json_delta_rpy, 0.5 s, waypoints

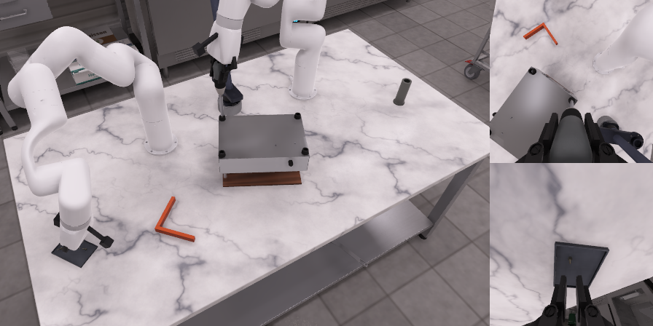R 368 -705 58, -25 -24 -94, 70 -72 0, 13. L 208 -136 355, 5 -28 -96, -99 -16 0, 36. Camera 1110 -552 1049, -58 33 -75, 49 87 0

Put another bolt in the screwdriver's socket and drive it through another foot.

{"right": {"position": {"x": -2.4, "y": 14.8, "z": 10.7}, "rotation": {"roll": -1.4, "pitch": 1.3, "yaw": -5.3}}, "left": {"position": {"x": -0.9, "y": -1.1, "z": 17.7}, "grip": 0.29}}
